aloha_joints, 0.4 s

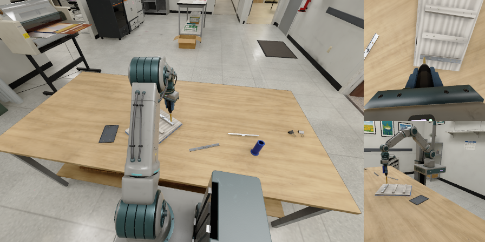R joints 82 45 -1 80 1 55 26, 132 -598 173, 0 0 -100, 94 -34 0, 30. Torso joints 533. Base. Head -80 47. Camera -63 71 784, 12 -67 -73, -98 -17 0
[1.439, 0.781, -0.022, 1.399, 0.016, 0.960, 0.450, 0.27, 0.533, 0.000, 0.000, 0.000, -1.395, 0.816]

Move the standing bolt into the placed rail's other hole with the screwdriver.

[1.435, 0.780, -0.025, 1.410, 0.014, 0.949, 0.453, 0.18, 0.533, 0.000, 0.000, 0.000, -1.395, 0.816]
